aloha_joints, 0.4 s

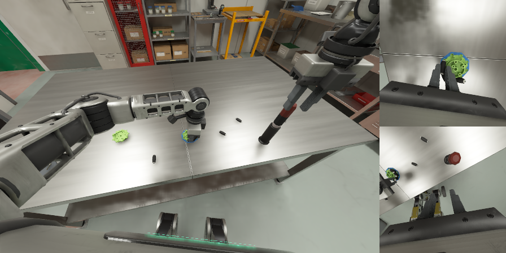R joints 106 59 -91 110 -78 99 -129, 405 -259 269, 0 0 -100, 0 -100 0, 34. L joints 67 13 -86 82 67 -92 -15, 441 30 33, -1 10 -100, 99 11 0, 13. Torso joints 387. Base. Head 5 50. Camera 117 7 496, 64 6 -77, 9 -100 0
[1.172, 0.227, -1.494, 1.429, 1.163, -1.598, -0.263, 0.11, 1.858, 1.037, -1.596, 1.916, -1.359, 1.733, -2.248, 0.31, 0.387, 0.000, 0.000, 0.000, 0.088, 0.874]

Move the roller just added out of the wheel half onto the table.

[1.175, 0.221, -1.492, 1.426, 1.165, -1.602, -0.261, 0.07, 1.858, 1.037, -1.596, 1.916, -1.358, 1.733, -2.248, 0.31, 0.387, 0.000, 0.000, 0.000, 0.088, 0.873]
